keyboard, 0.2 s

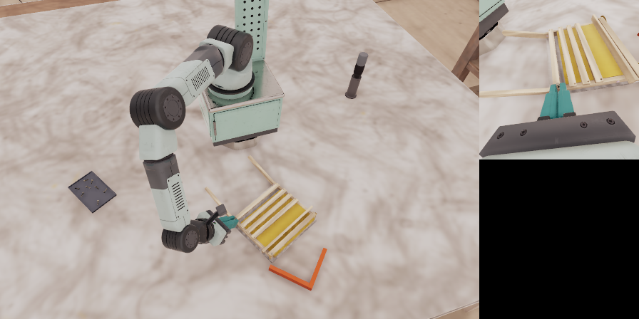R -23 968 524, 57 63 53, 68 0 -73, 6. Camera 1010, 0 78 62, 100 0 0

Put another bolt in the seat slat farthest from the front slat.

> d2 f1 s1 x3
